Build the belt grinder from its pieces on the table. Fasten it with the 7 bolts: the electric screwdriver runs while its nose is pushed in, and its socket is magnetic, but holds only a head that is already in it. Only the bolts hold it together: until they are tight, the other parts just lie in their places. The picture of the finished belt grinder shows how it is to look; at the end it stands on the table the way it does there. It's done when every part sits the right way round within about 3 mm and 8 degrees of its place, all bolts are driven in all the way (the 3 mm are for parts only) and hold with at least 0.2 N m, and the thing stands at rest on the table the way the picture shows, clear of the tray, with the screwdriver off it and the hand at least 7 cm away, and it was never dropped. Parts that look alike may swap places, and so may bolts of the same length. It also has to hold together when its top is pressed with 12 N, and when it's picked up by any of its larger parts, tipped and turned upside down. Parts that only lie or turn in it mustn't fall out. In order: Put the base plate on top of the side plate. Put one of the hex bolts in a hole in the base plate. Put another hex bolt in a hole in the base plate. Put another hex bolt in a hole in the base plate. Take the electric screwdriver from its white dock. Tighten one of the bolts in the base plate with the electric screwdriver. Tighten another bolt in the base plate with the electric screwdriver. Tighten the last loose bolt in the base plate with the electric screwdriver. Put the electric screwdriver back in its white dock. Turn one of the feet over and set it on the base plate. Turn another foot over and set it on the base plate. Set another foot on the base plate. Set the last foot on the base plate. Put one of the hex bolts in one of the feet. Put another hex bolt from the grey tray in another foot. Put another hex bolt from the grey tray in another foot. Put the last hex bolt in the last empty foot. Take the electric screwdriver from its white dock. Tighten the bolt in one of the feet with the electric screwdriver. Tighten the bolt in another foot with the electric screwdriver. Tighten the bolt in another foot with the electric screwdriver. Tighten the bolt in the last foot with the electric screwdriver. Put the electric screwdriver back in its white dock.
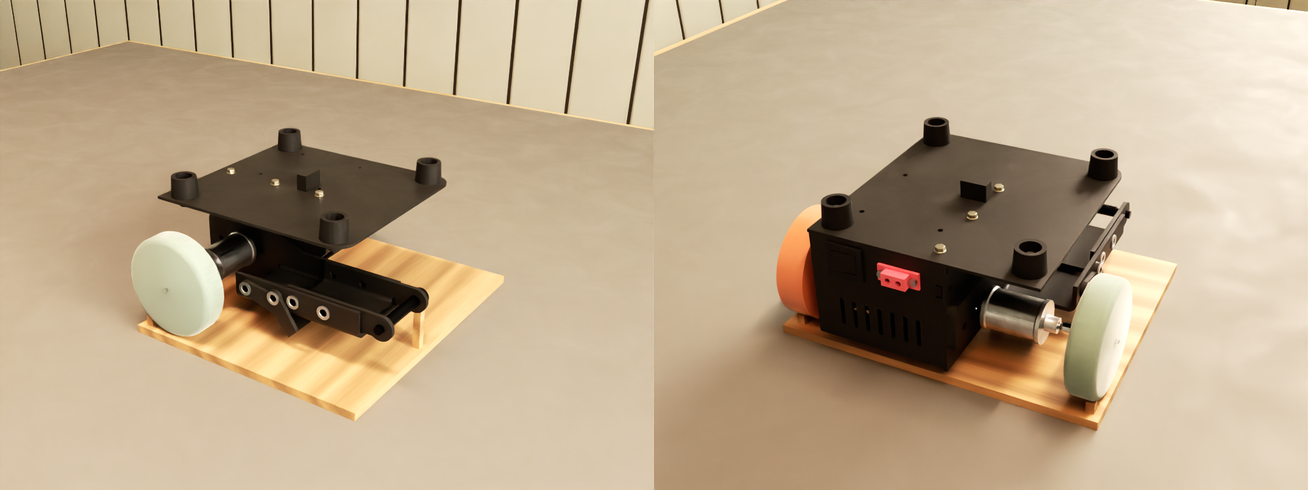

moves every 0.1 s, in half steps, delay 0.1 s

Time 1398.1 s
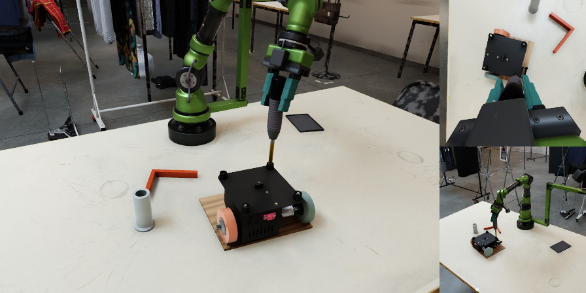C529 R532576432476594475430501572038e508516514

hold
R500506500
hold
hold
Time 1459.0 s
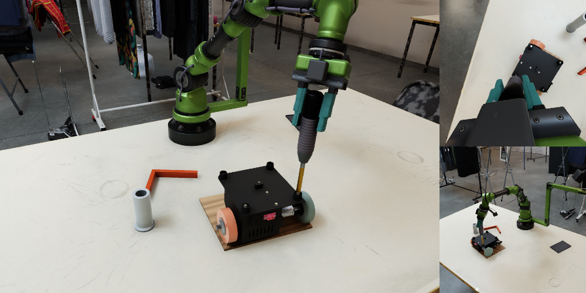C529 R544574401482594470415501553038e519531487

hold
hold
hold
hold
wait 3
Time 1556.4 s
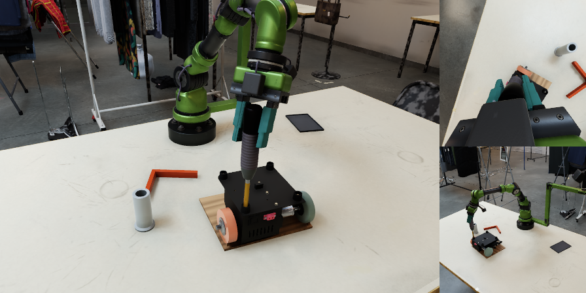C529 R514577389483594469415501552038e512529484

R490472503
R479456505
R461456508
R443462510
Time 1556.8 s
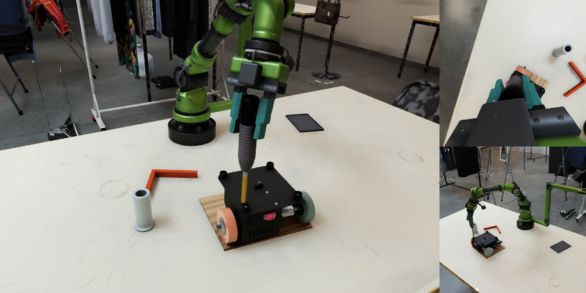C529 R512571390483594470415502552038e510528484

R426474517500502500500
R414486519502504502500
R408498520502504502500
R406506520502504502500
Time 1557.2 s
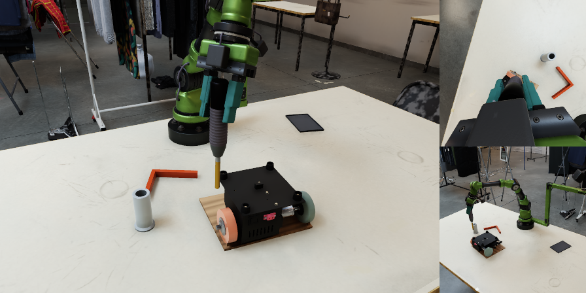C529 R497566393482594471416501554038e504523487

R406510522504504501500
R409510526
R413508529500504500500
R420508530
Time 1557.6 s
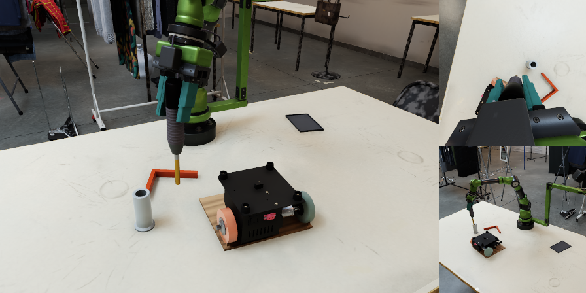C529 R476568398481594473417499556038e497519490

R433506528496502499500
R447502526496502499500
R466500519
R479498511498500500500
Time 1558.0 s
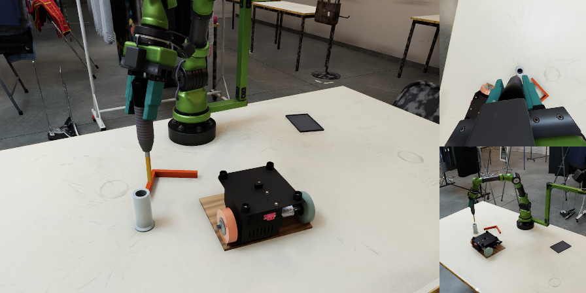C529 R461570404481594471418501557038e492516496

R493498505
hold
hold
hold
hold
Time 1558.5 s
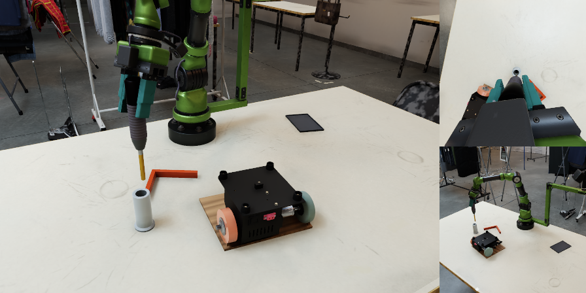C529 R458570406481594470418502557038e491515498

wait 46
R498502498
R497506496
R495516495500502500500
R491524491
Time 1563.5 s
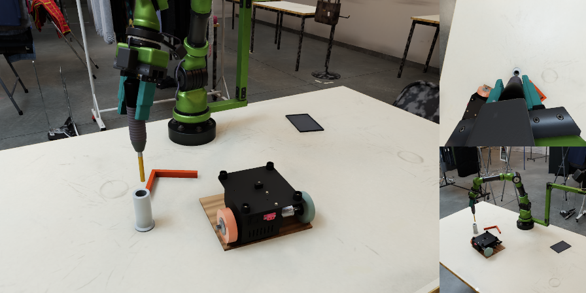C529 R458571405481594470418502557038e491515497

R491532491
R495538495498500500500
R500548498
R502556500
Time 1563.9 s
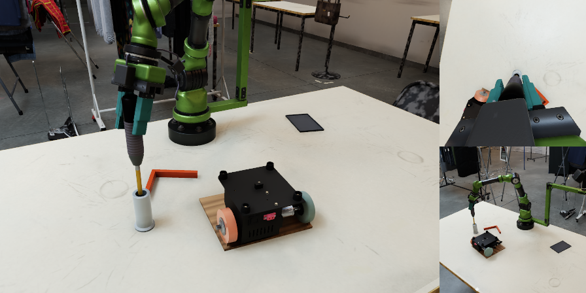C529 R456578404481593470418502558038e492516495

R502560500
R502562500
R502552502
R500538502
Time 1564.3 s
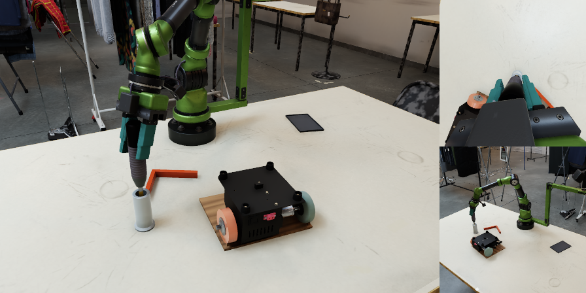C529 R457592403481593470418502558038e493518491

R500526502
R500518500
R500508500
R500504500
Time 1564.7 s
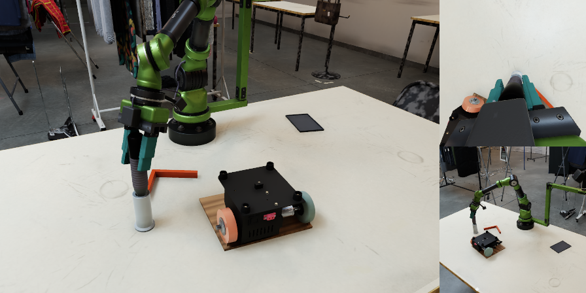C529 R457599403481593470418502558038e494519489

hold
hold
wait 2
R500498500500500498500
hold
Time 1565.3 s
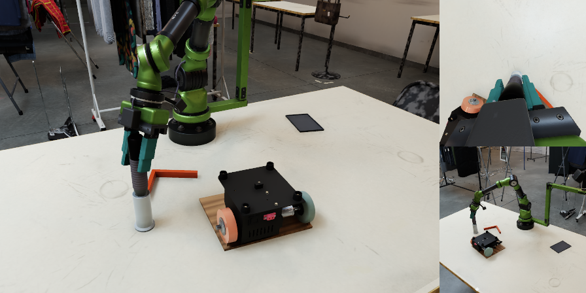C529 R457600404481593470418502558038e494519489

hold
hold
hold
R502500500500500500522
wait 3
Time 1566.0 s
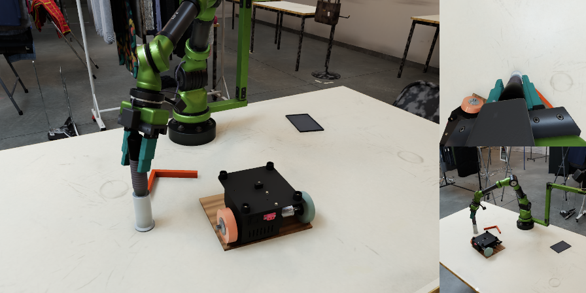C529 R457600403481593470418502558039e494519489

hold
hold
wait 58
R500498502
R501492504
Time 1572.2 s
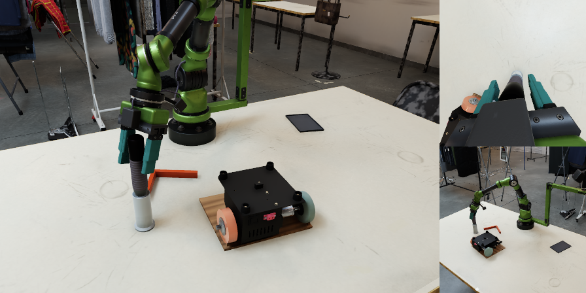C529 R457600403481593470418502558060e494519489

R501482506
R505468509
R508454515
R511440519
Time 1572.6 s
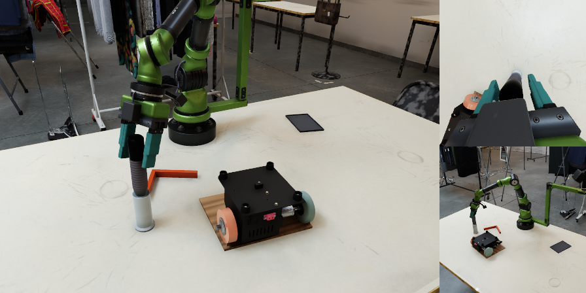C529 R457596405481593470418502558060e494518492

R513436520
R511444517
R508456513e497492523
R505472509
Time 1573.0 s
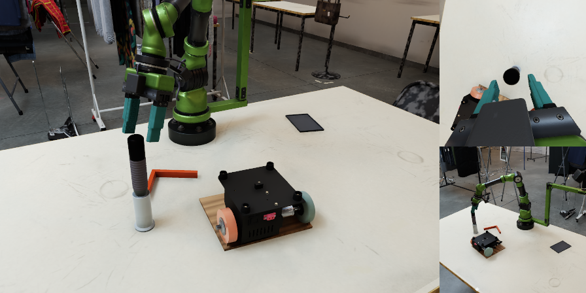C529 R460583409481593470418502558060e491514500

R505484505
R502494502
hold
hold
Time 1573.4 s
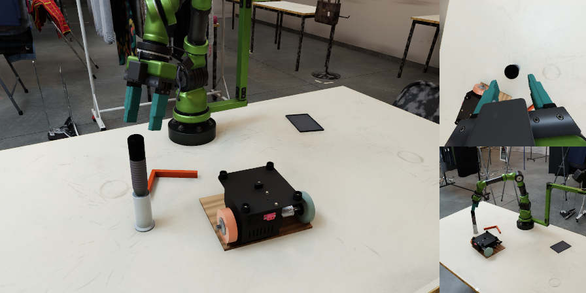C529 R461578410481593470418502558060e491513502

hold
hold
hold
hold
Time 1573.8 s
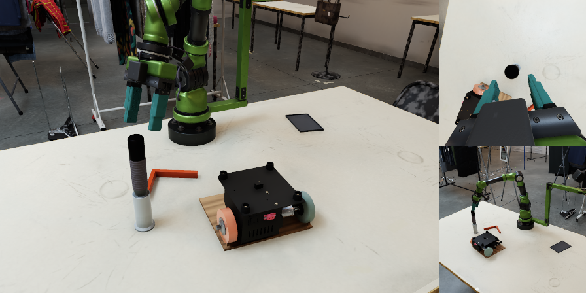C529 R461578410481593470418502558060e491513502

hold
hold
hold
hold
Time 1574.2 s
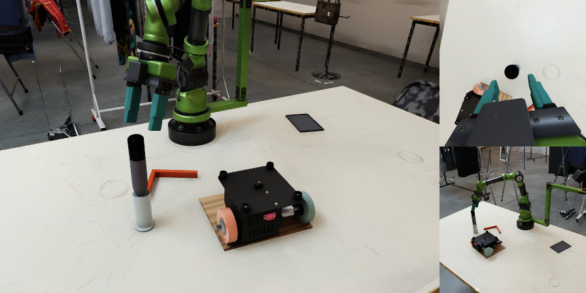C529 R461578410481593470418502558060e491513502

done
